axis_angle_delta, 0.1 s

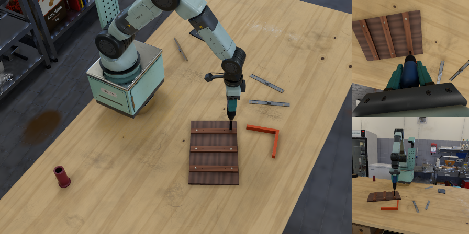R 462 32 185, 1 0 -100, -50 87 0, 36. Camera 917 -1001 1465, -37 53 -77, 86 51 -6

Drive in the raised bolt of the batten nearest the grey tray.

position: 0.0 0.0 -0.3; rotation: 1.00 0.08 -0.03 0.2; gripper: 2.6
